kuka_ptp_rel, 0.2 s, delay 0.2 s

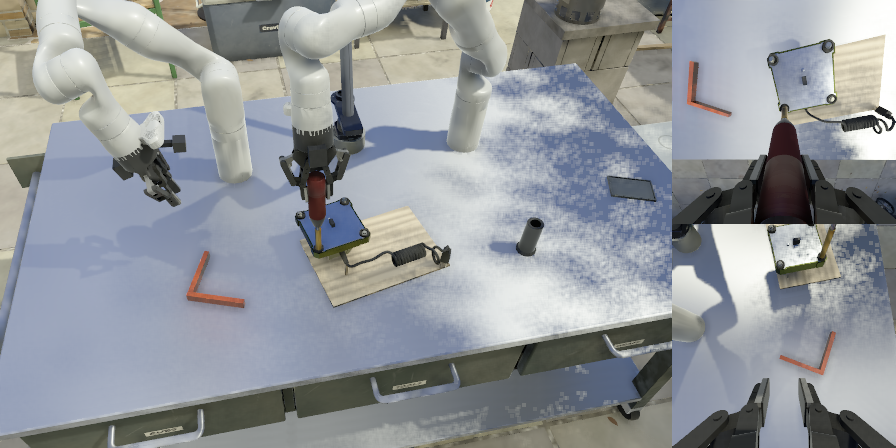R joints -88 45 -87 104 25 76 85, 360 -457 240, -1 35 -94, 100 0 -1, 31. L joints 44 46 -32 48 32 86 113, 456 -166 283, 19 0 -98, 0 100 0, 38. Camera 1248 -285 1064, -66 13 -74, 20 98 0

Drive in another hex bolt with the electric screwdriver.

L: PTP_REL {A1 1.42, A2 -1.64, A3 -0.19, A4 1.79, A5 -0.38, A6 0.29, A7 -2.23}
L: GRIP(0.0)
